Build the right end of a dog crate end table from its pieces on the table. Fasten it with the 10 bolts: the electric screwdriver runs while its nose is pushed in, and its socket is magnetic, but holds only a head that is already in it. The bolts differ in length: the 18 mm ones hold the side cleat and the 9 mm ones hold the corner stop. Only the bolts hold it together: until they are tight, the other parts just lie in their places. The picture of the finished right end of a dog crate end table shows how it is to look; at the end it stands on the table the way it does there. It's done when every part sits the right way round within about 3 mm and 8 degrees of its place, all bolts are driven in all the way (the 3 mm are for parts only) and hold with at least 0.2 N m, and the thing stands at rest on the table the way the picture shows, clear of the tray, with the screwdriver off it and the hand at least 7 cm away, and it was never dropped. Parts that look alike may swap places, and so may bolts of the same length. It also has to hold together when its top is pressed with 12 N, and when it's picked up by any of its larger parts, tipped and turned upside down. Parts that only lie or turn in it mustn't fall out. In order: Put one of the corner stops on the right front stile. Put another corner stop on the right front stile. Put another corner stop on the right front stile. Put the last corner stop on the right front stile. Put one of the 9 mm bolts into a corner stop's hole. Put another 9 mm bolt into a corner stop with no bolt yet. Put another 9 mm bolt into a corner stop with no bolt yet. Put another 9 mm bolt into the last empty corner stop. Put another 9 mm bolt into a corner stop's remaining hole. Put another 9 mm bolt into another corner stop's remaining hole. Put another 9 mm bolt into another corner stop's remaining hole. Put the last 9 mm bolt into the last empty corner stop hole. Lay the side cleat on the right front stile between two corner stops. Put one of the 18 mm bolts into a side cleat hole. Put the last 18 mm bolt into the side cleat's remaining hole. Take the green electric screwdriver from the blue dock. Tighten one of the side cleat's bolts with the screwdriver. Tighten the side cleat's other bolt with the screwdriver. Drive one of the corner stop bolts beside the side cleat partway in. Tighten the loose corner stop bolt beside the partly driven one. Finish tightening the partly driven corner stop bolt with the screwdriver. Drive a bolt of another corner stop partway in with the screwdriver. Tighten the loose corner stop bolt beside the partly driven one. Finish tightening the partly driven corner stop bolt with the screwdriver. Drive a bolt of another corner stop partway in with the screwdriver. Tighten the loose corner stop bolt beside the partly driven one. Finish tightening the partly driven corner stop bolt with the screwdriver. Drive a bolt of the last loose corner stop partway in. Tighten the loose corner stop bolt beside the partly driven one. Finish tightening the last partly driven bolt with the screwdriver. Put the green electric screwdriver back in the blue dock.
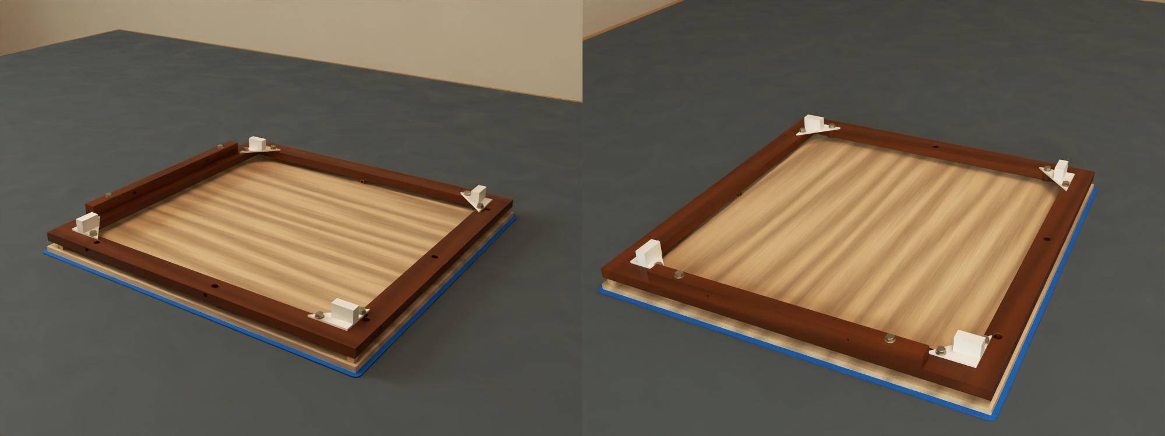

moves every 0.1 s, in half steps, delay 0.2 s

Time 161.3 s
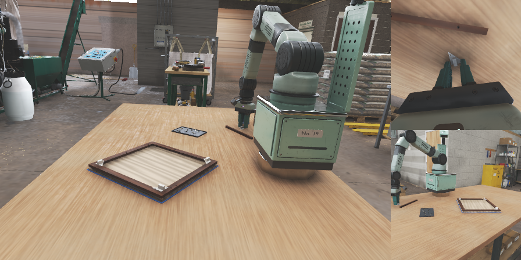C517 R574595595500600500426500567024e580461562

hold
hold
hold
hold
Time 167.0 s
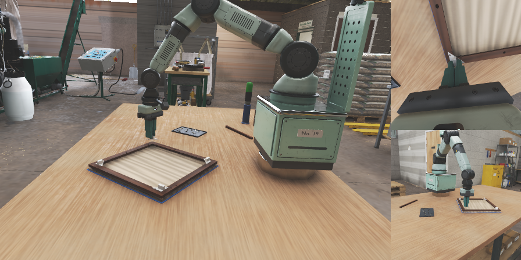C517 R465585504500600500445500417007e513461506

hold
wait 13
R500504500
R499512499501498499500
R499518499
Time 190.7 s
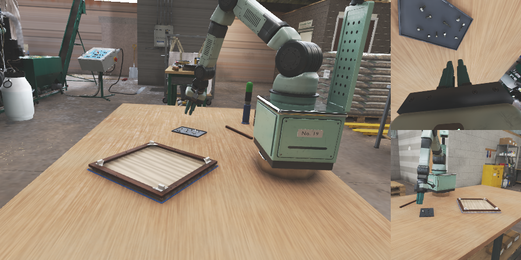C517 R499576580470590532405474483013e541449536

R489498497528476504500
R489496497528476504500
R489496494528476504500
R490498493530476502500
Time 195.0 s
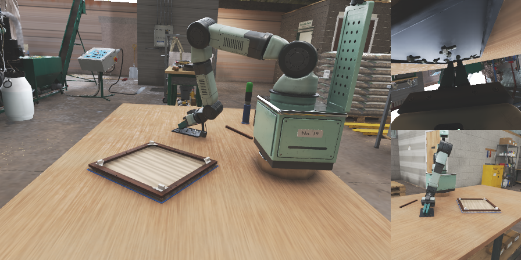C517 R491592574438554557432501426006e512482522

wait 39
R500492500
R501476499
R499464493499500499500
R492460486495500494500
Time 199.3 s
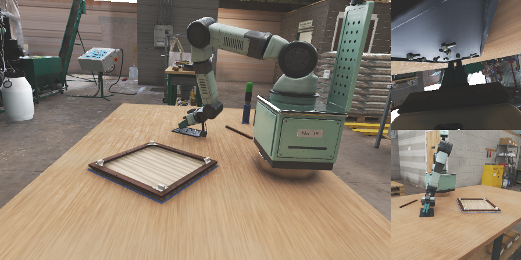C517 R491591574438554557432501427006e512482522

R484470471490502490500
R475484452485504484500
R467494435480504478500
R462498424475506474500
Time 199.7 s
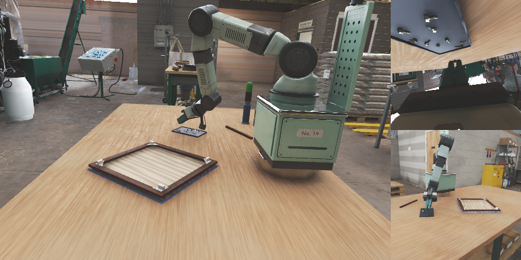C517 R489584569442560555431501427006e513471518

R460498419474506472500
R458498416474508475500
R456498412473510476500
R458496411473512476500
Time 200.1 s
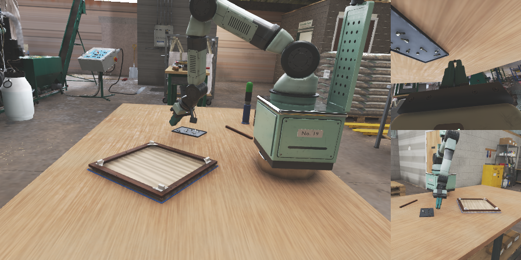C517 R481583552457579545429501430006e513460505

R456494412474514478500
R454496406474516478500
R457496406477516481500
R455496402477518484500
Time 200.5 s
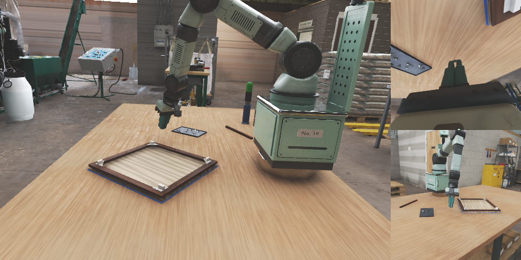C517 R471582533475592531422500437006e512455491

R457496404478520485500
R458494405478520485500
R457492404478522488500
R454494404481524491500
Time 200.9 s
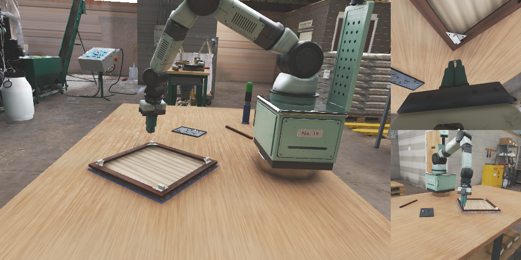C517 R463581514489598518415500447006e510458477

R451496406482526492500
R447494405483528494500
R444490405485528495500
R445488403487530498500
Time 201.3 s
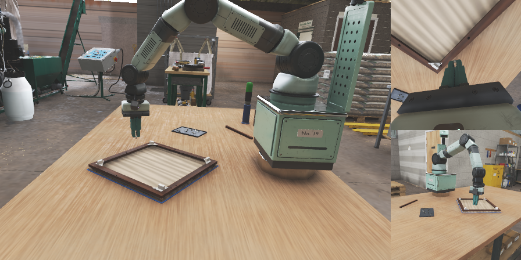C517 R451580490500600503406501466006e508464469

R451488412489532500500
R451490412490534501500
R455498422492530500500
R464512435493524501500
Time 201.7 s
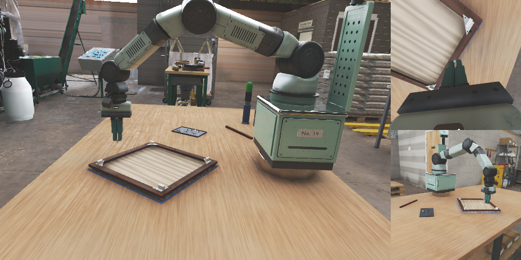C517 R441577472501600495401500486006e506472462

R475524458496516501500
R487534477497508500500
R495534494499504501500
R497520500
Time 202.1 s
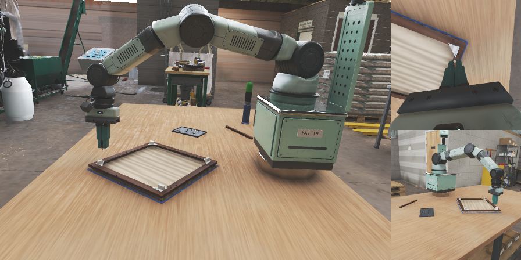C517 R433580457500599490400500505006e504481458

R500504500500500500500
hold
hold
hold
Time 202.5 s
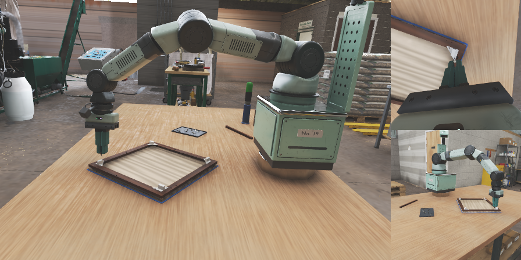C517 R432584457500599489400500506006e503485458

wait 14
R500502500
R500512500
R501526501
R501526501
R500516500
R500510500
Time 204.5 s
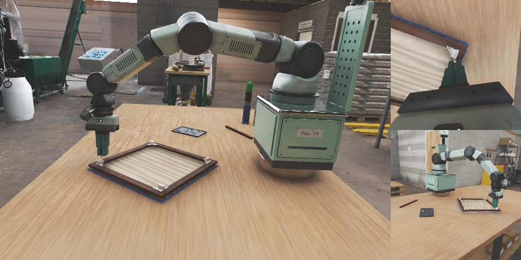C517 R433587457500599489400500506006e503487458

R500506500
R499504499
hold
hold
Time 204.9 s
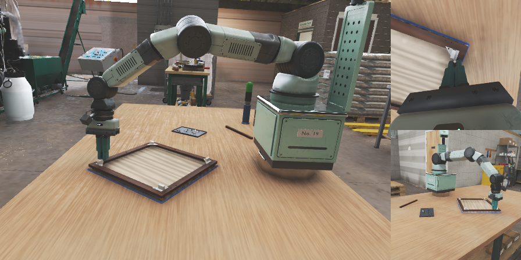C517 R433589457500599489400500506006e503488459

R501504499
hold
hold
hold
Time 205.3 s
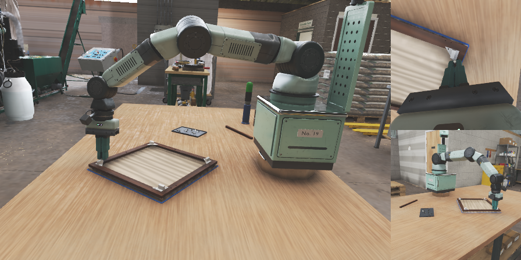C517 R433589457499599489400500506006e503489459

R499500499
hold
R500500500
hold
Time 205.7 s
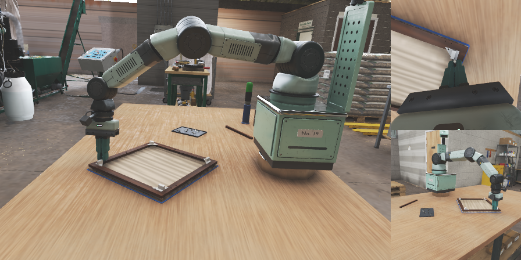C517 R433590457500599489400500506006e503489459

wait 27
R500500500497500500500
R500500500493500501500
R500502500487500501500
R500502503487500501500
R500502503487500501500
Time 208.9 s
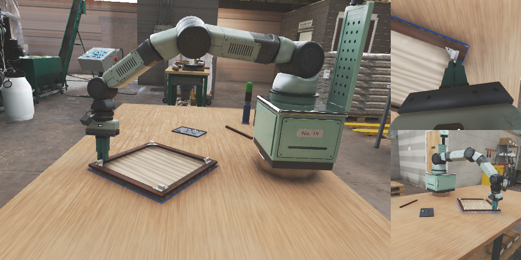C517 R433590457499599487400500506006e502489460

R499500501487500501500
R500502500492500500500
hold
hold
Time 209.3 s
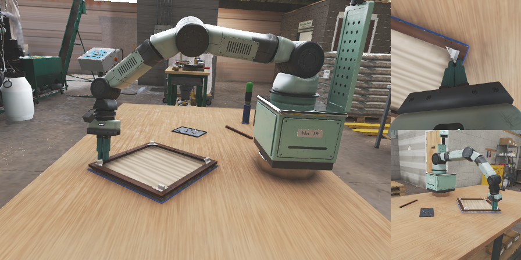C517 R432590457499597477400500506006e502488465

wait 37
R501500499
R504500499
hold
hold
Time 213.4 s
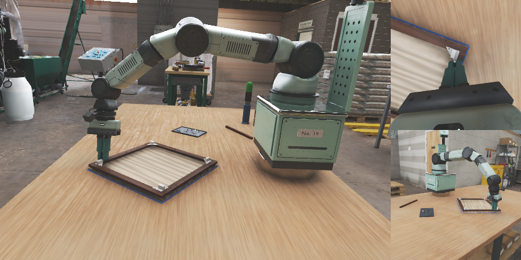C517 R433590457499597476400500506006e501488465

hold
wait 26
R499502501
hold
hold
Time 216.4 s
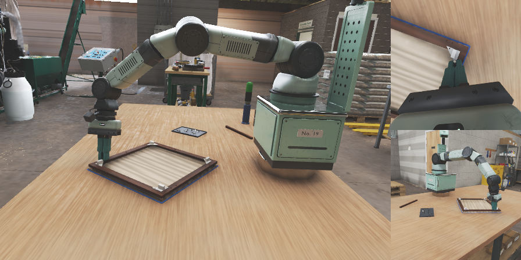C517 R433590457499597476400500506006e501488465

hold
hold
hold
hold
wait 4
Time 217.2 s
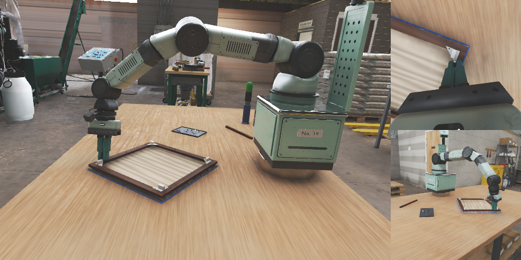C517 R433590457499597476400500506006e501488465

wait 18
R500502500500500500515
R500502500500500500505
hold
hold
hold
hold
